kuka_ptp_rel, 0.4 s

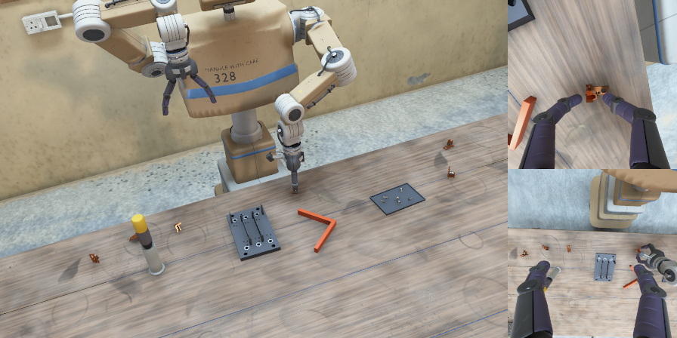R joints 145 32 -96 122 -84 50 90, 273 -215 387, 0 0 -100, 0 100 0, 126, tips 0 -74 146, 0 74 147. L joints 85 0 -111 84 -69 -4 156, 351 70 32, 0 1 -100, -94 33 0, 31, tips 0 24 146, 0 -24 147. Torso joints 499. Base. Camera 1472 -299 1025, -78 16 -61, 29 95 -12

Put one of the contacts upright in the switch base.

L: PTP_REL {A1 -1.12, A2 -0.21, A3 -0.49, A4 -1.21, A5 0.59, A6 -0.56, A7 -0.32}
L: GRIP(31.9)
